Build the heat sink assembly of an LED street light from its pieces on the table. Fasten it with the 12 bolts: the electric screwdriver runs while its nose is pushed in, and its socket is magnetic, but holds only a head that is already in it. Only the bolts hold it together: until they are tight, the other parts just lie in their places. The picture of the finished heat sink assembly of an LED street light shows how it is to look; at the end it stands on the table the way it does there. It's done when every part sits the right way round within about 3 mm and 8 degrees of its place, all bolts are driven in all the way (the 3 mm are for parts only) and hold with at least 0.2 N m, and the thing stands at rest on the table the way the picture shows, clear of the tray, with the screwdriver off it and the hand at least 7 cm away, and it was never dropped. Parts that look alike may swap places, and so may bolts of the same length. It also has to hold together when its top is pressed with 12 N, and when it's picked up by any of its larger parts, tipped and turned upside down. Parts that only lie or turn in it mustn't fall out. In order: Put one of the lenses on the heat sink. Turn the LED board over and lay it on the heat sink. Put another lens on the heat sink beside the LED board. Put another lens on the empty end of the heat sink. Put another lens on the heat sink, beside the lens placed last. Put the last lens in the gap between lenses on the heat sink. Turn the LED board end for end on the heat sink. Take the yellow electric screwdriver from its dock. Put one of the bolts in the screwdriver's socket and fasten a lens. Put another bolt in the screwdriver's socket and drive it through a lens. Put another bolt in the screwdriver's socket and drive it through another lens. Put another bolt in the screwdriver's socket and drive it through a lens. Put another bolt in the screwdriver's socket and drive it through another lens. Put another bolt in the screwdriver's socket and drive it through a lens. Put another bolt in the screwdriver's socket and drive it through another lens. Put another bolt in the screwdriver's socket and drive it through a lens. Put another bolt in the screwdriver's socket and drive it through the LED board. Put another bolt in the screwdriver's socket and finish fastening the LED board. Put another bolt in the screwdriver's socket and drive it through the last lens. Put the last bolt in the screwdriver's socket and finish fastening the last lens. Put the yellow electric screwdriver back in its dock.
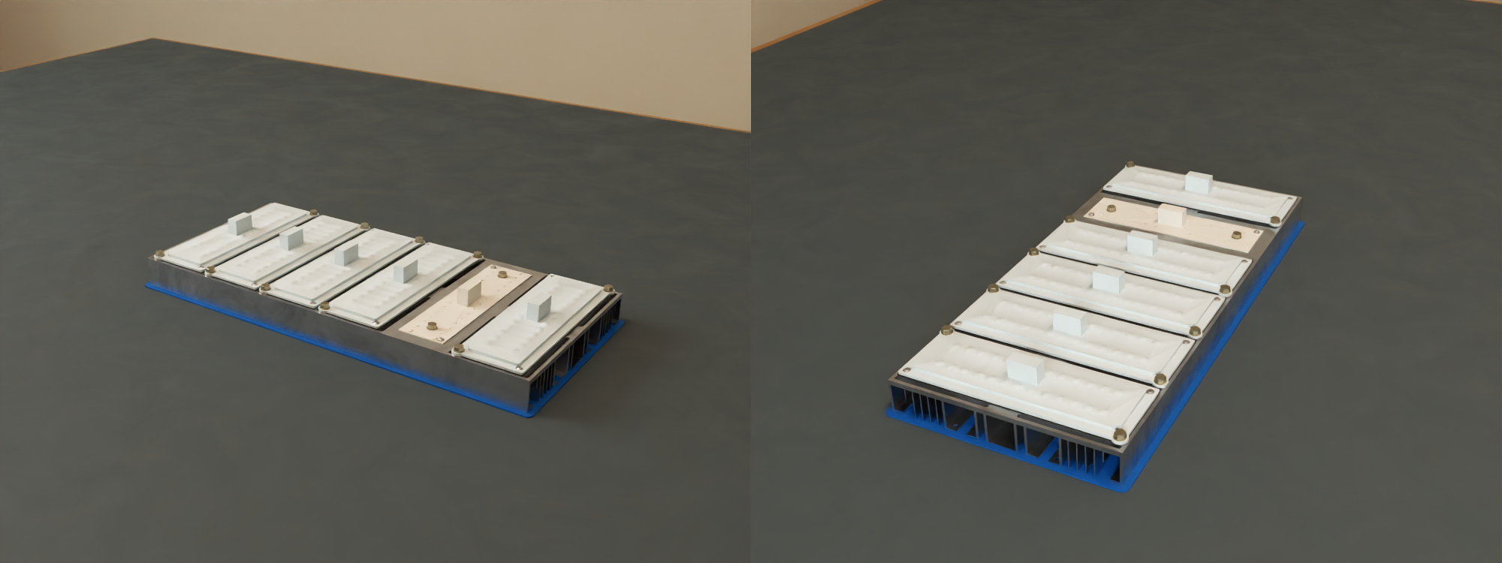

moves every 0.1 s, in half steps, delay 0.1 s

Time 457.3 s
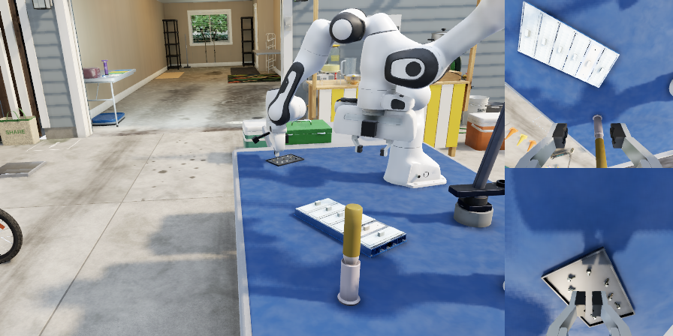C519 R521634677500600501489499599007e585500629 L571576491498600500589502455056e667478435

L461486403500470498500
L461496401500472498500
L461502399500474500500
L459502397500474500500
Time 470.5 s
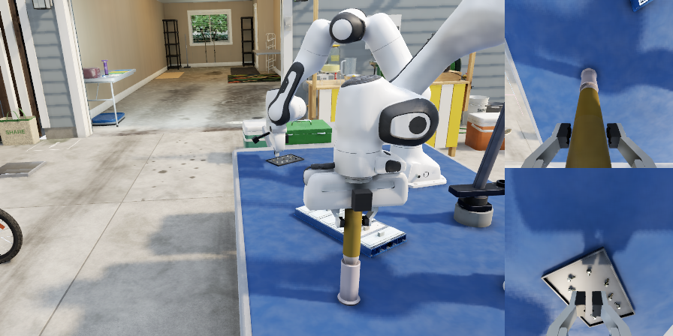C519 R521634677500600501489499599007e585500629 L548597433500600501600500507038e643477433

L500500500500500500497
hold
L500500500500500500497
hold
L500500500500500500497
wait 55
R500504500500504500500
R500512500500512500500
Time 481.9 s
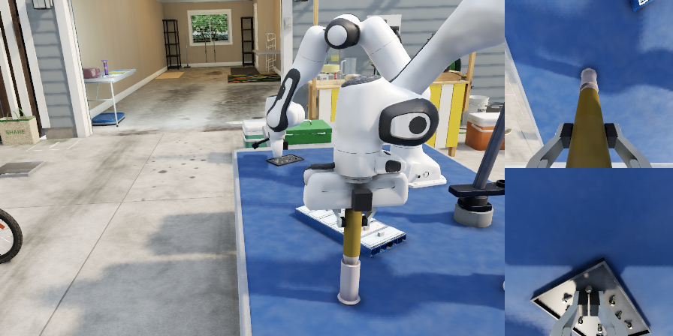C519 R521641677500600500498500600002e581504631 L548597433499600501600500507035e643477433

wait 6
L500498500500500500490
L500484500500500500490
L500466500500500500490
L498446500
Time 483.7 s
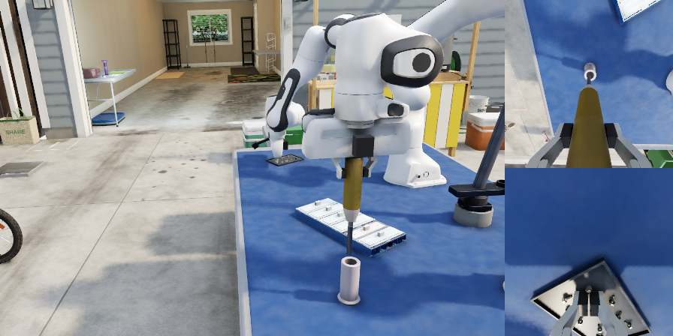C519 R521641677500600500498500600002e581504631 L546569435499600501599501510035e659477433

L447456582500460500500
L447460588500458500500
L449464592500456502500
L453472596500456502500
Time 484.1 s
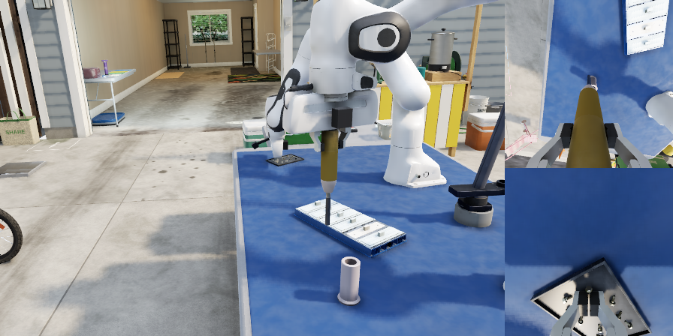C519 R521641677500600500498500600002e581504631 L536560451500600500592500539035e651477436

L457478599502458502500
L461484603502458500500
L462486607502458500500
L468494607500460500500
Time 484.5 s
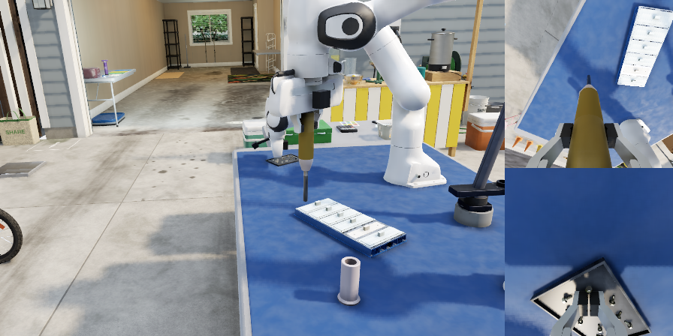C519 R521641677500600500498500600002e581504631 L526555476499600500571500570035e636478439

L474498607500462502500
L480500607502462502500
L484498608502460502500
L492498610502458500500
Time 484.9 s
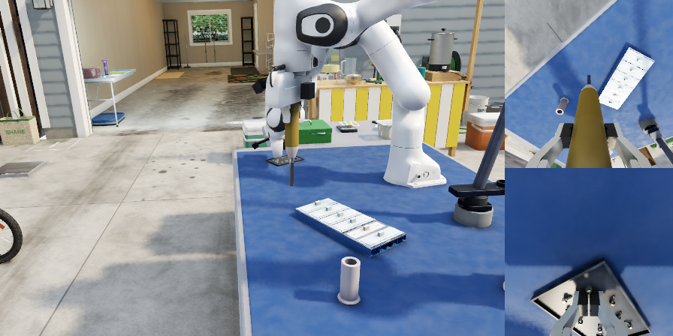C519 R521641677500600500498500600002e581504631 L522555496499600500551501586035e627481442

L500498612502458500500
L504500610500456500500
L508502606500456500500
L509500600502464502500
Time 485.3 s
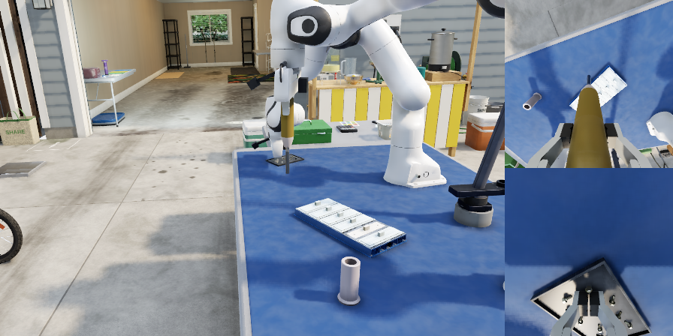C519 R521641677500600500498500600002e581504631 L521555519499600500520500598035e617486448

L507496588502470502500
L506496564502478500500
L505498538502486500500
L501498516
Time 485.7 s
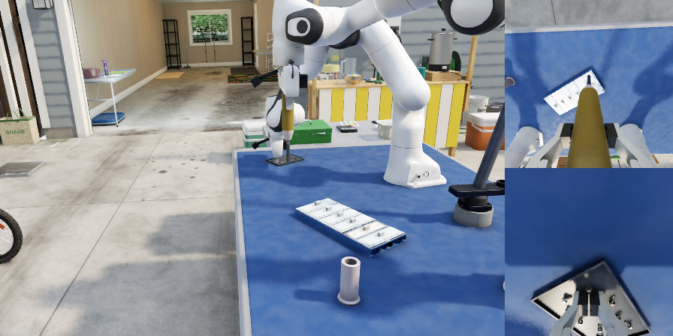C519 R521641677500600500498500600002e581504631 L524555538499600500496500600035e610491455

R500500500 L500498504500498500500
hold
hold
hold
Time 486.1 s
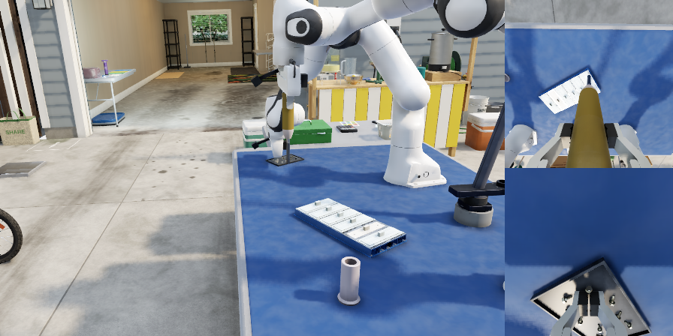C519 R521641677500600500498500600002e581504631 L524555540499600500493500600035e610492456

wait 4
R500492500
R500478500
R500456500500498500500e521474485
R500438500494492500500
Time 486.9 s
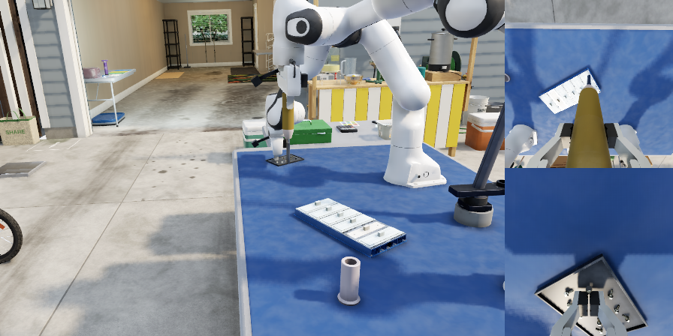C519 R521637677500600500498500600002e583501629 L524555540499600500493500600035e610492456

R502422492484482499500
R513412482474468501500
R523414459468460501500
R540430435468464503500
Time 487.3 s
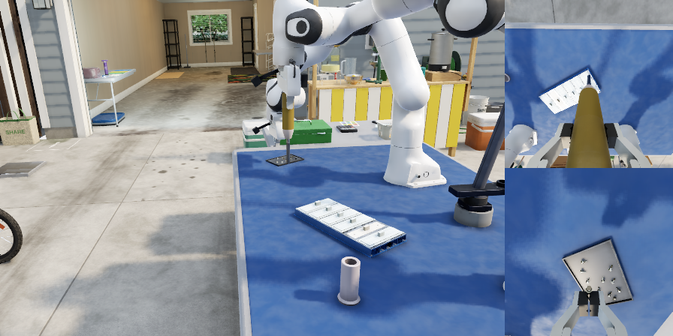C519 R522621674500599487481513597002e592494630 L524555540499600500493500600035e610492456

R553450416470468505500
R561462410472468507500
R559468408472468507500
R553472404470468509500
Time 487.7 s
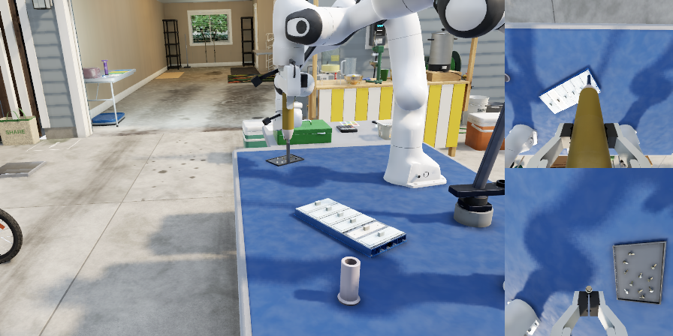C519 R533611657501594467457530585002e607485627 L524555540499600500493500600035e610492456

R545476399468468511500
R535478397468468513500
R528482395467468515500
R522488393467470515500
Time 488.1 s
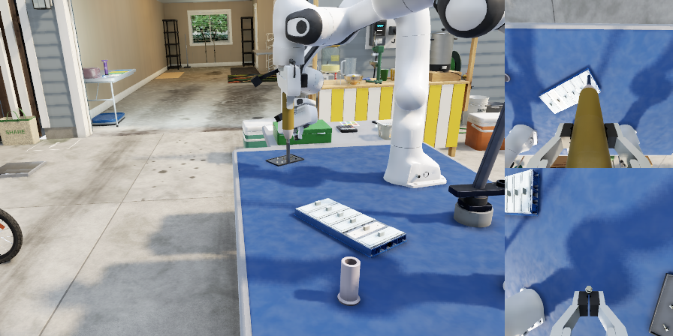C519 R542605633503584445433542561002e618480621 L524555540499600500493500600035e610492456

R514492390469472517500
R506494386469474519500
R500498386469476521500
R496502386469476521500
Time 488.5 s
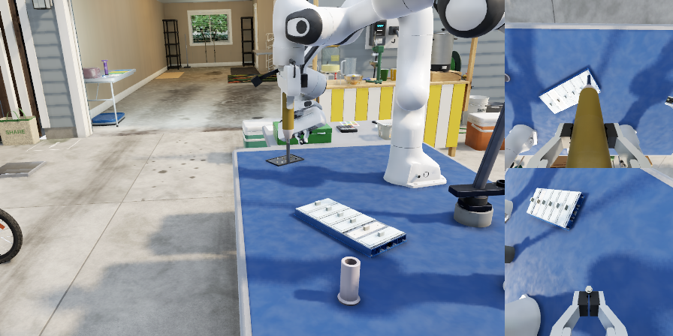C519 R543604612504572431419543540002e619479618 L524555540499600500493500600035e610492456

R490502388469478523500
R482500389467480525500
R474500391467480525500
R463502395467482527500
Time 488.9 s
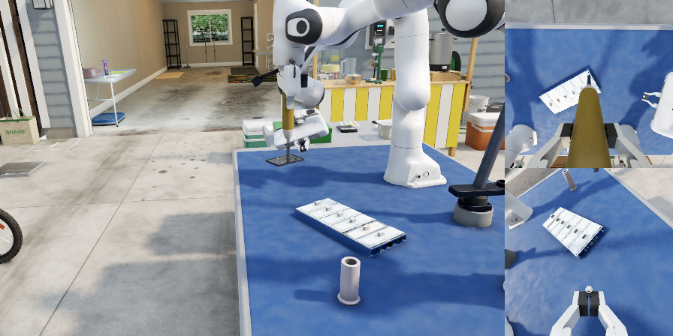C519 R539604586505554416406532515002e610482616 L524555540499600500493500600035e610492456

R453502396467484529500
R447504400467486529500
R445504404469488529500
R451504412473490525500
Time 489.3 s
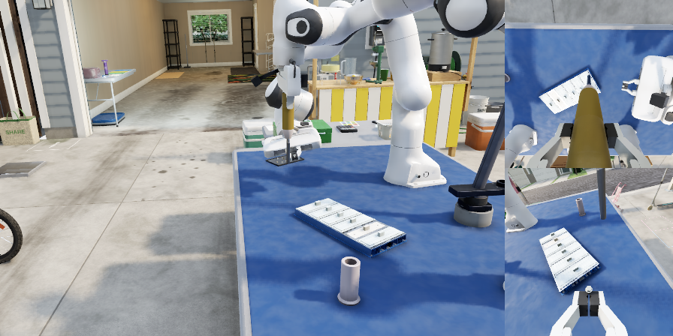C519 R528605565506536407401512498002e596489615 L524555540499600500493500600035e610492456

R462504427479494519500
R478504449484498513500
R489502474490500508500
R496502490
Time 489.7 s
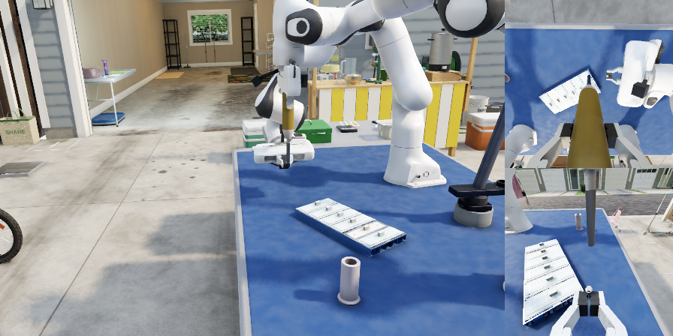C519 R523605554506526404400501494002e589494614 L524555540499600500493500600035e610492456

hold
hold
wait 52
L500500498
L500500496
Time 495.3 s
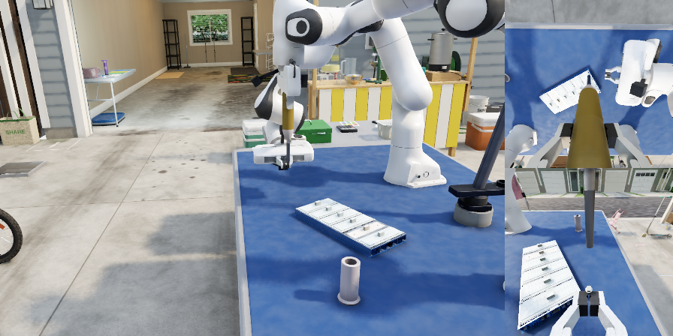C519 R523605553506525403400501494002e588495614 L524555540499600500493500600035e610492456

hold
hold
hold
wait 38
L500498504500504498500
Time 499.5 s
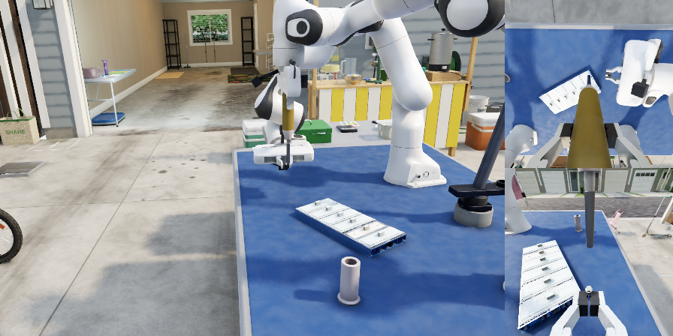C519 R523605553506525403400501494002e588495614 L524555539499600500493500600035e610492456

L500496514500514498500
L497496528500526500500
L495494542500536500500
L492496548500542500500
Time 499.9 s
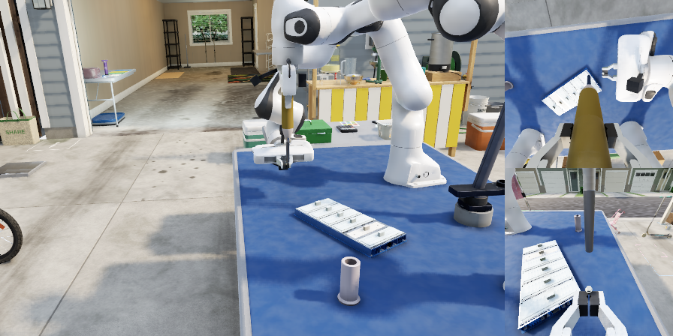C519 R523605553506525403400501494002e588495614 L523555543500600500507500600035e608494458

L492498548500542500500
L495498540500532500500
L497498528500518500500
L497496516
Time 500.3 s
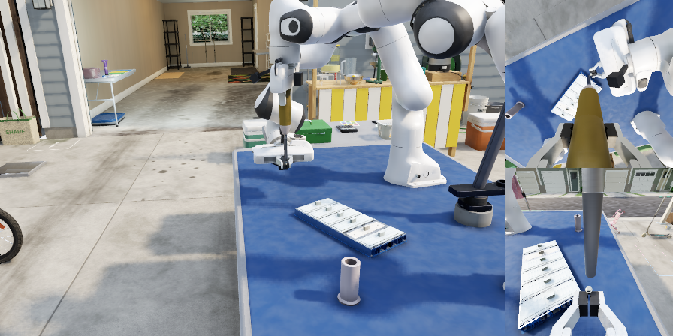C519 R523605553506525403400501494002e588495614 L522555553500600500533500594035e603500463

L500498506502502500500
hold
hold
hold
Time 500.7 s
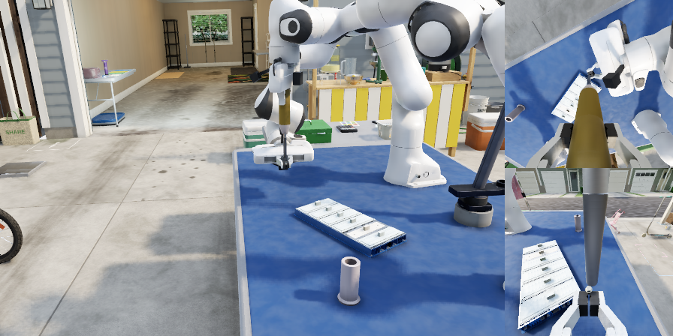C519 R523605554506525403400501494002e588495614 L522555554500600500535500594035e602502465

L500496500
hold
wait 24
L500502500
L502508500
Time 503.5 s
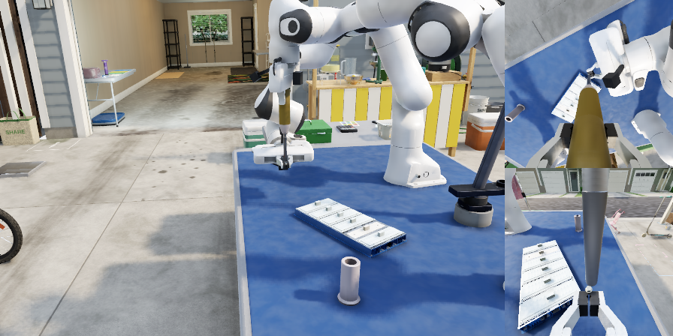C519 R523605553506525403400501494002e588495614 L522554554500600501535500594035e602502465

L504514498
L502514498
R500498500 L500512498
L500508500
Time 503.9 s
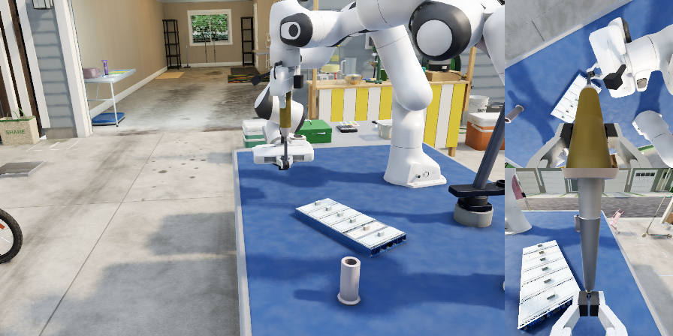C519 R523605553506525403400501494002e588495614 L523558554500600501535500594035e602501464

L500504500
L500506500
L500508500
hold
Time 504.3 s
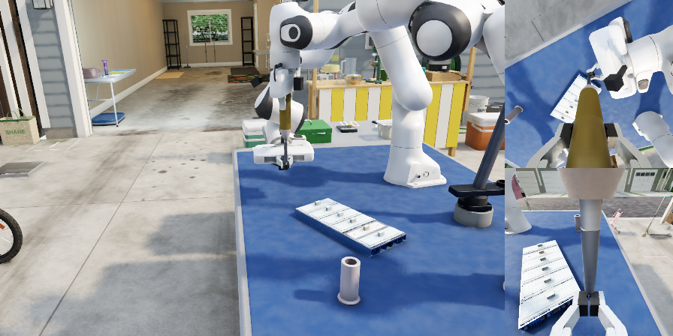C519 R523605554506525403400501494002e588495614 L523558554500600500535500594035e602501464

hold
hold
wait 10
L500502500
L502500500
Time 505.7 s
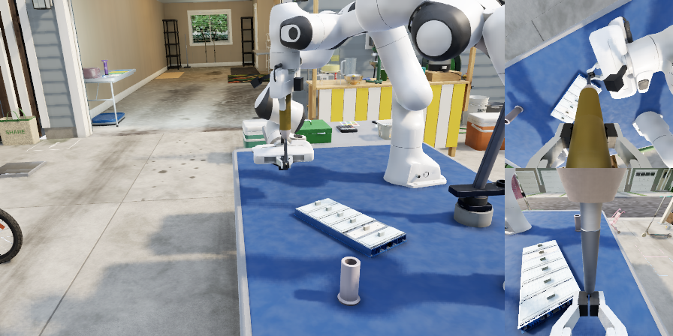C519 R523605553506525403400501494002e588495614 L522559554500600500535500594035e602501464

L502498500
L502496500
L500494500
hold
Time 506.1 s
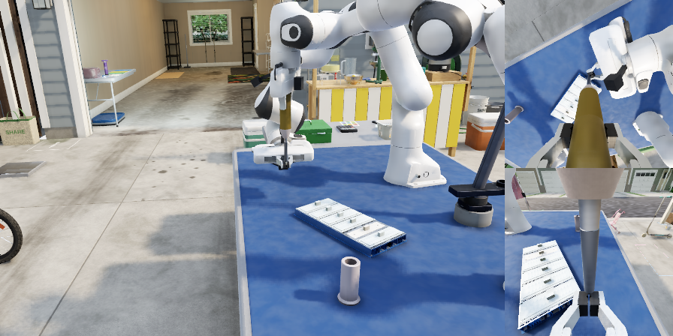C519 R523605553506525403400500494002e588494614 L523558554500600500535500594035e602501464

hold
hold
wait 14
L500500500
L500502500
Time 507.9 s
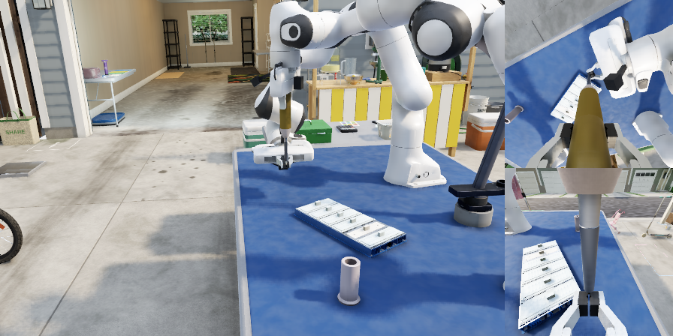C519 R523605553506525403400501494002e588494614 L523558554500600500535500594035e602501464

L500502498
L500502500
L500502500
L500502500
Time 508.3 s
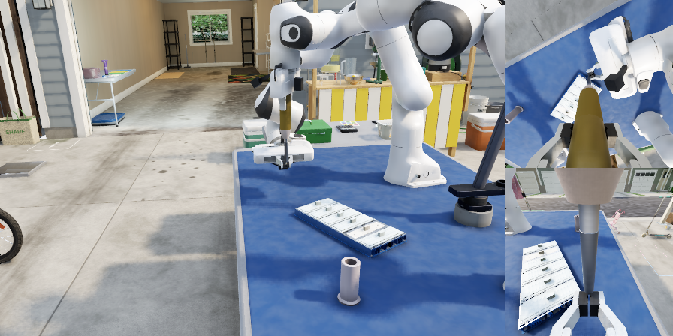C519 R523605554506525403400501494002e588494614 L523559553500600500535500594035e602501464

hold
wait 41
R500500500500500500510
hold
hold
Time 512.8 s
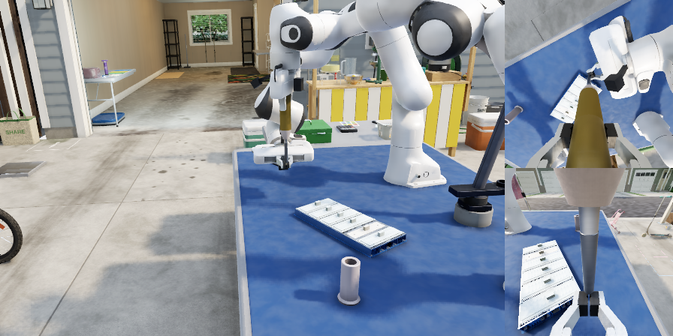C519 R523605553506525403400501494002e588495614 L523559553500600500535500594035e602501464

hold
R500500500
hold
hold
